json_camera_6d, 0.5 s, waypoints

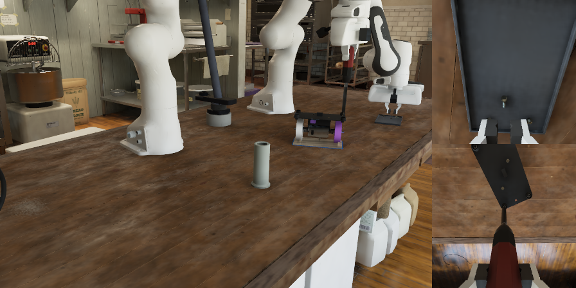R 402 -266 1165, 0 95 31, 65 -23 72, 27. L 738 -139 1615, 1 95 30, -90 -12 41, 11. Camera 396, 0 -95 -30
{"right": {"position": [0.402, -0.266, 1.165], "rotation": [-0.757, -0.200, 0.622, 0.653, -0.235, 0.720], "gripper": 0.027}, "left": {"position": [0.738, -0.139, 1.615], "rotation": [-0.428, 0.273, -0.861, -0.904, -0.123, 0.410], "gripper": 0.011}}

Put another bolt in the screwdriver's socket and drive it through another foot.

{"right": {"position": [0.402, -0.267, 1.165], "rotation": [-0.757, -0.199, 0.622, 0.653, -0.234, 0.720], "gripper": 0.000}, "left": {"position": [0.737, -0.136, 1.616], "rotation": [-0.428, 0.273, -0.861, -0.904, -0.123, 0.410], "gripper": 0.011}}
